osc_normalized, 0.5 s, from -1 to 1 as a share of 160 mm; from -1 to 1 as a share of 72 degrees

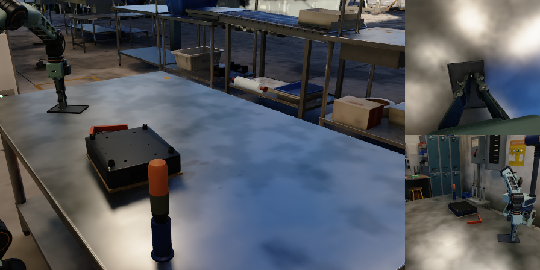R 540 390 24, 0 -1 -100, 56 83 0, 12. Base. Camera 83 -1257 532, 55 74 -38, 80 -59 -1

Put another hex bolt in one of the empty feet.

[0.005, 0.000, -0.003, 0.000, 0.000, 0.000, 0.99, 0.000, 0.000, 0.000]
